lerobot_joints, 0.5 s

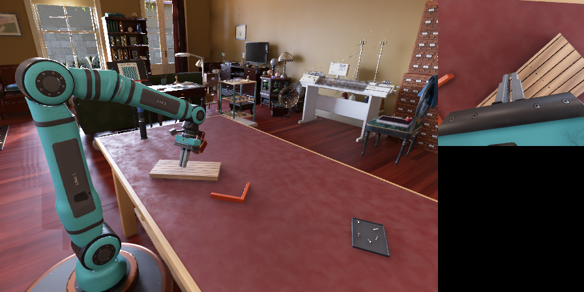R joints 22 -7 123 -5 87 -8, 425 -168 75, -38 8 -92, 22 98 -1, 6. Base. Camera -438 -710 578, 85 36 -38, 39 -92 0
{"j1.pos": 22.3, "j2.pos": -7.3, "j3.pos": 122.6, "j4.pos": -4.5, "j5.pos": 87.4, "j6.pos": -8.3, "grip.pos": 6, "forward.pos": 0.0, "left.pos": 0.0, "turn_left.pos": 0.0}

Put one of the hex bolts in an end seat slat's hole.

{"j1.pos": 16.8, "j2.pos": -5.5, "j3.pos": 123.9, "j4.pos": -1.8, "j5.pos": 90.0, "j6.pos": -3.4, "grip.pos": 5, "forward.pos": 0.1, "left.pos": 0.1, "turn_left.pos": 0.0}
